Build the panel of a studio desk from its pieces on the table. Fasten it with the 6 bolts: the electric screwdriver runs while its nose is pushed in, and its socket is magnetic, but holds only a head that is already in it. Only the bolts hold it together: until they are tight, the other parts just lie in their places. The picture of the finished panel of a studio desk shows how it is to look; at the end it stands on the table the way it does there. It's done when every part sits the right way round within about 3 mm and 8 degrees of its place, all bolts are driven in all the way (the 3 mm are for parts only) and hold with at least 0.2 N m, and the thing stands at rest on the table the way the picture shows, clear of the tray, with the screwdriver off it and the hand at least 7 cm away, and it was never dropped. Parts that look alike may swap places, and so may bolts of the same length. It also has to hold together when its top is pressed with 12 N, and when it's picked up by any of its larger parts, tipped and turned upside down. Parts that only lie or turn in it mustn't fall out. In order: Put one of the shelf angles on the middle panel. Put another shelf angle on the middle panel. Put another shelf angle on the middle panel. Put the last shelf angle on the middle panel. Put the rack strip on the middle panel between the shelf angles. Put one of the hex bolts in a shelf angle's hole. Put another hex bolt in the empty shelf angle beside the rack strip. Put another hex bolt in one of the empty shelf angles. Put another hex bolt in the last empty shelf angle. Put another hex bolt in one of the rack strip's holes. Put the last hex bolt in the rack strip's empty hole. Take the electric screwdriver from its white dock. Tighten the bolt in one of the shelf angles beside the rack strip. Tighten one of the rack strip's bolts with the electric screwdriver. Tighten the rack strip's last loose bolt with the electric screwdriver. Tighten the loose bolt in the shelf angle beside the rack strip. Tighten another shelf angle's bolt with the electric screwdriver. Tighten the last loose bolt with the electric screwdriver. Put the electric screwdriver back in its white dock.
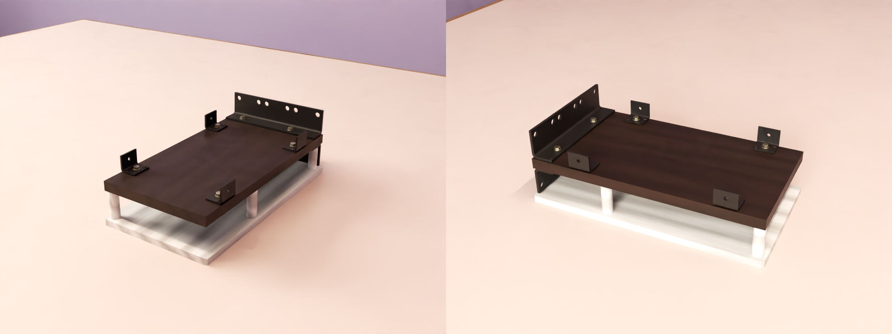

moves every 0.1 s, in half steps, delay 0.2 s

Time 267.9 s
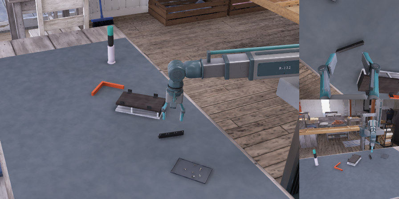C533 R530746599499600499400499507061e555686600

hold
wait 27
R500502502498508504500
R502504504498520508497
R506510506494540516507
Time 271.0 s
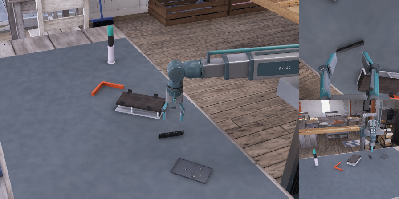C533 R530746599499600499400500507061e554686600

R510514510489560524490
R514518512481580530500
R518520514475592535500
R518522514467596535500
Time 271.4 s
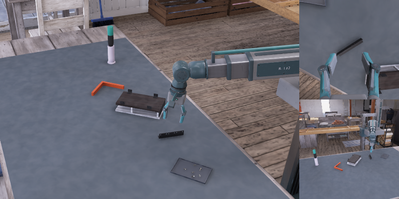C533 R531748600489599496406491533061e560688602

R518524516463596533491
R516522514459588529500
R514520514461578525500
R510516510466558519500
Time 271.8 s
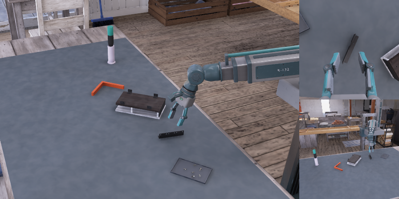C533 R534752603465593490441487580047e575693607

R508512506476540513500
hold
hold
R500500500500502502500
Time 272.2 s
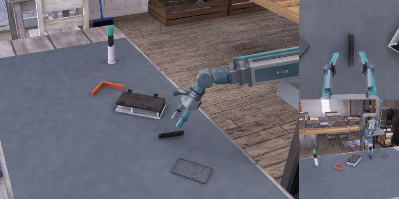C533 R535754604452587486472500596047e586698610

hold
hold
hold
hold
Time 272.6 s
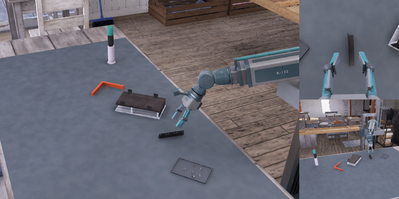C533 R536754604450586487474500597047e587699610

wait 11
R500500500500500500495
R500504500
R498510498500500500484
R494522496
R490532494500500500484
R486542494
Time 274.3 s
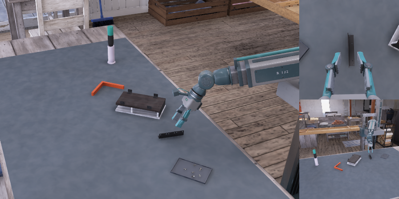C533 R535755604450586487474500597033e587699610

R484548494500502500490
R484546494
R486542494
R488534494
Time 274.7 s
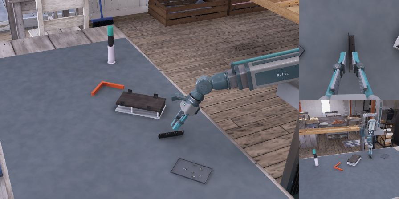C533 R533761603450586487474500597010e585705609

R492526496
R494518498
R496510498
R498506500
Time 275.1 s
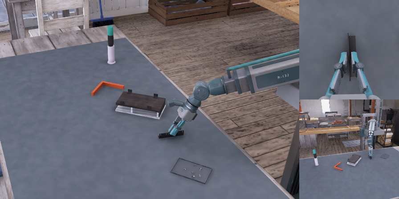C533 R531768603450586487475500597011e582710608

hold
R500502500500500500489
R500500500
hold
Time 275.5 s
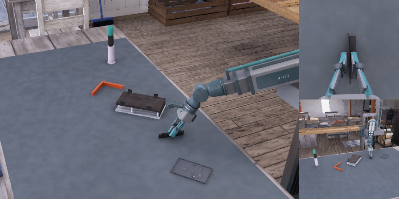C533 R530769602450586487475500597011e582711608

hold
hold
hold
hold
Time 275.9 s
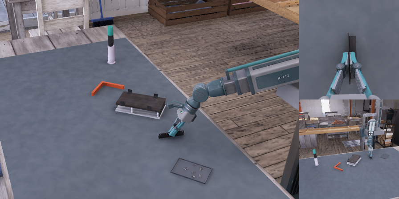C533 R530769602450586487475500597002e582711608

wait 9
R500496500
R500494502
R500486508500496498500
R498480518500490498500
R497470538502478496500
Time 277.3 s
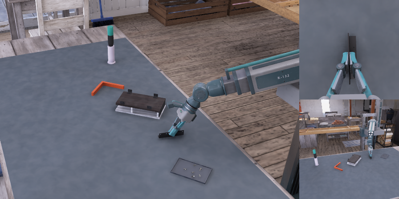C533 R530769603450586487475500597002e582711608

R495466560504464494500
R492460582504450492500
R488458596502440492500
R486460606500434494500
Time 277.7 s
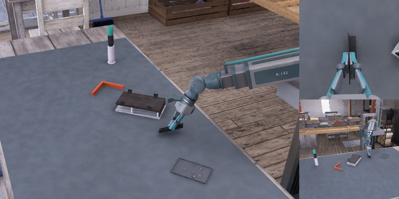C533 R530765608454587483464500593002e579707615

R486464610498432496500
R488466610496432498500
R490468608494432500500
R490472604492436502500
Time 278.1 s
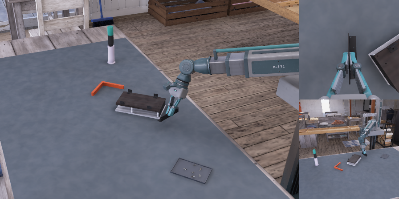C533 R528757628468589467429501571002e570701636

R490478596490440504500
R490488576490452504500
R493500556492464504500
R497506534496480502500
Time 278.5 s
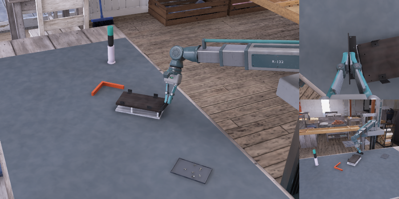C533 R526752646482587453408502539002e559699659

R498510516
hold
hold
hold
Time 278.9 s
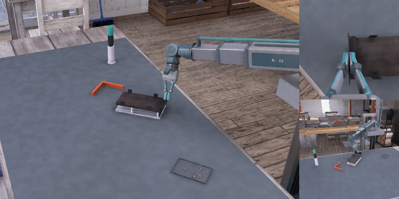C533 R525753651487585449404502528002e554700668

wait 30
R498500500
R496502502
R490504502
R484506504502498502500
R478508506
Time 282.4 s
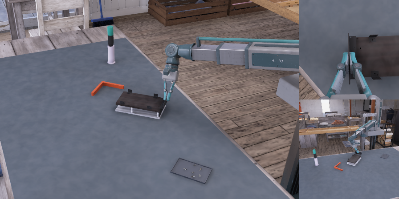C533 R525754651487585449404502528002e554701668

R474510507504498504500
R476510507
R482510504
R490510502
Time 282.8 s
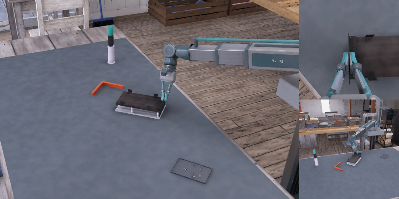C533 R522755652487586450404501527002e551702669

R496510500
R500508498
hold
R502508500
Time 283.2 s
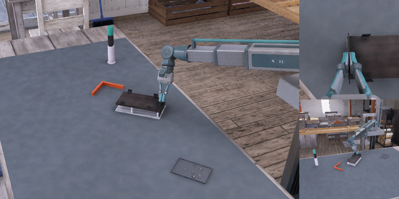C533 R519757653486586451404499527002e549703669

hold
hold
hold
hold
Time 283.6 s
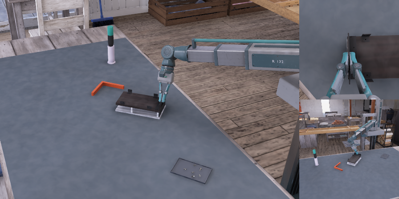C533 R520757653485586451404499527002e549703669

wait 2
R500506498502500498500
R502504498504500498500
R504502496506500498500
R508502496
R510502498
R506502502
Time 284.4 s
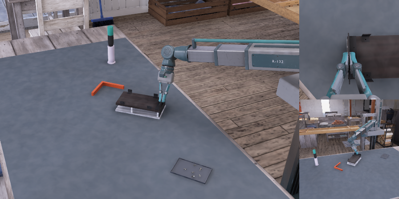C533 R520757653485586452404499527002e550703669

R500502504502500500500
R496502502
R494502500
R496502496
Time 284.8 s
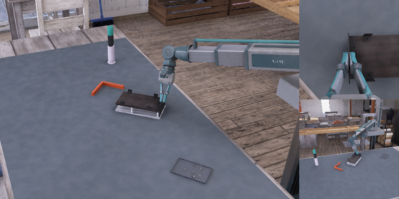C533 R521757653485587453404498527002e550703668

R500500494
R502500496
R504500500
R500502502498496500500
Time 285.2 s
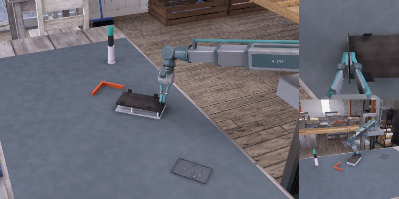C533 R520757653486588454404499527002e550703667

R498504504496494500500
R498504502498498500500
R500502502500502500500
R502502500500506500500
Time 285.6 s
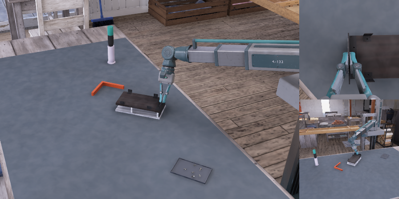C533 R520758653486587453403498526002e550703668

R502502500498508500500
R502504500498504500500
R500506502496498500500
hold
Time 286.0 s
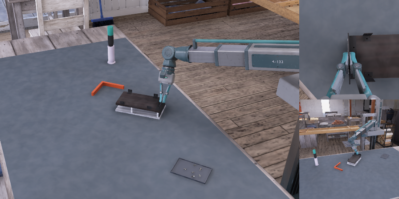C533 R520758653484587453404498528002e551703668

hold
hold
hold
hold
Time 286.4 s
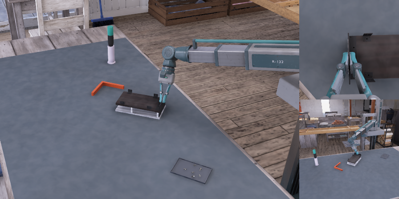C533 R520758653485586451404498527002e550704669

hold
hold
R500504500
R500502500500500500514
R500502500500500500504
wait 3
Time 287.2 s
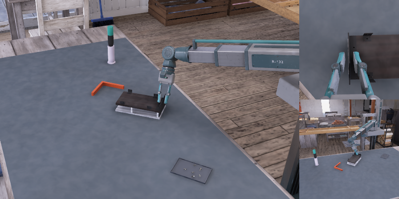C533 R520758653485586451404498527020e550704669

hold
hold
hold
hold
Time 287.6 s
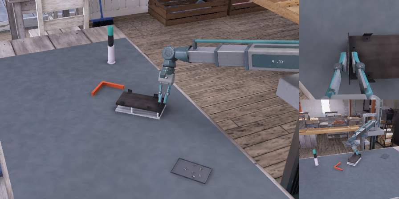C533 R520758653485586451404498527009e550704669

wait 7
R500496502
R500490506500500500505
R502480512
R506472516500500500503
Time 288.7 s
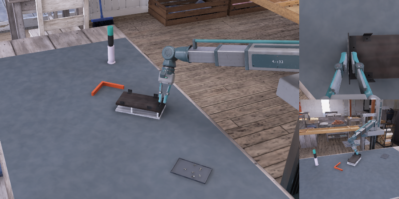C533 R520758653485586451404498527010e550704669

R508466518
R506466520
R504470516
R504478512
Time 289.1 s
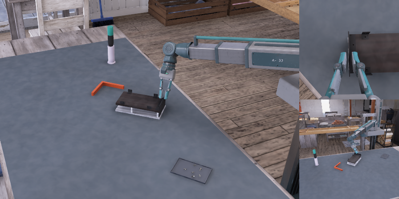C533 R521753655485586451404498527013e551700671

hold
hold
R500500500500500500504
hold
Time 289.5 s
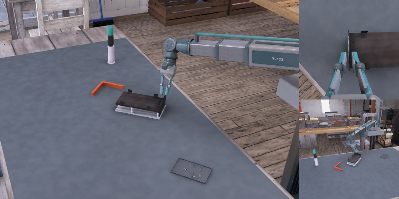C533 R522749657485586451404498527013e552696673

hold
R500500500500500500496
hold
hold
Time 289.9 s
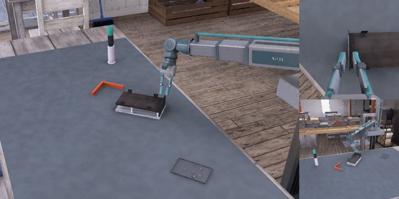C533 R522749657485586451404498527017e552696673

hold
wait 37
R500500500500500500505
R502498492502498500500
R506496478504498500506
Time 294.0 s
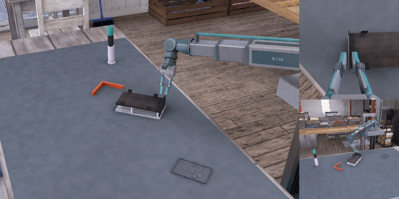C533 R522749657485586451404498527014e552696673

R509490452506496502500
R514484426510494502505
R520478404514490502500
R524476389516488502505
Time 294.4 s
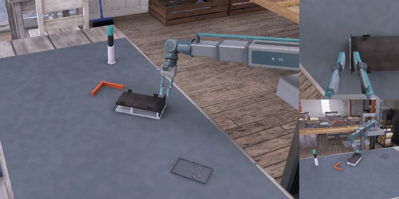C533 R523748652485587453403497526023e553695669

R525476381516488502500
R527480379516488500505
R527486377516488500500
R529492377516486500505
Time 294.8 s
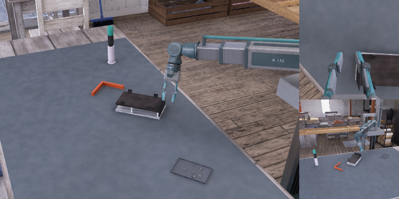C533 R527744633487591461402494519034e556690650

R529498377516486500500
R527500377516486500505
R525500377516486500500
R525498377514486500505
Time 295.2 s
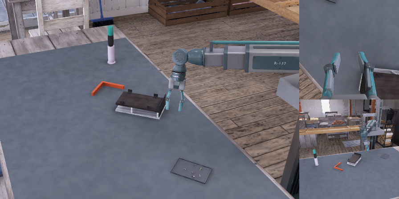C533 R532743612491595469401493510046e561687627

R525496377514486500500
R525496377516488500505
R527498377516486500500
R529498377516486498505
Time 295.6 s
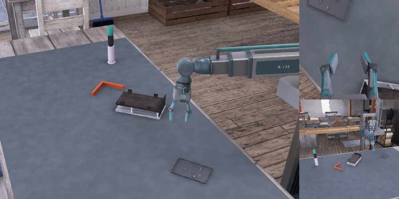C533 R536743591493597478400493501058e564685606

R529500377514486498500
R527502377514486496505
R527506377514486496500
R525508379514486496504
